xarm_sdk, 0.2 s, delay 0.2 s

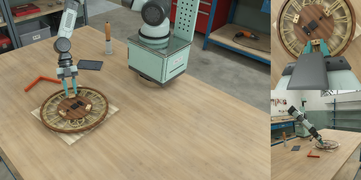R 444 -152 59, 25 50 -83, 90 -44 0, 30. Camera 889 698 791, -57 -54 -62, -70 71 2
arm.set_servo_cartesian([444.3, -151.8, 59.3, 179.9, -34.0, 64.0])
arm.set_gripper_position(273)

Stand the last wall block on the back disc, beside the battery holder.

arm.set_servo_cartesian([443.3, -150.8, 55.9, 179.8, -34.0, 64.1])
arm.set_gripper_position(1)
